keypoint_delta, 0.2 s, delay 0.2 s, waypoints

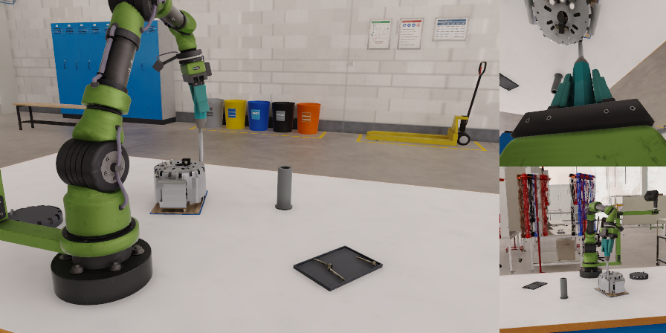R -134 120 1078, 20 98 7, -35 0 94, 36. Camera 383, 0 26 97, 100 -1 0

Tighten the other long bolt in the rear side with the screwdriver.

R500504500497500510503500490
